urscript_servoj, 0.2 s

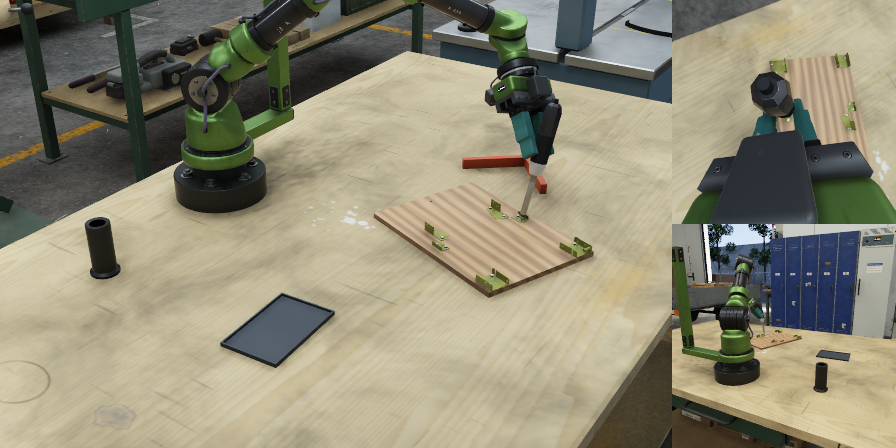R joints -24 45 24 76 -88 81 64, 518 228 892, 52 -42 -74, -37 -90 24, 28. Camera 1064 -1059 1503, -53 70 -48, 80 59 -2
servoj([-0.4147, 0.7901, 0.4114, 1.3343, -1.5329, 1.4195, 1.1148])
rq_move(180)

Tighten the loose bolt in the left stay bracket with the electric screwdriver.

servoj([-0.4115, 0.7881, 0.4110, 1.3472, -1.5354, 1.4107, 1.1280])
rq_move(255)
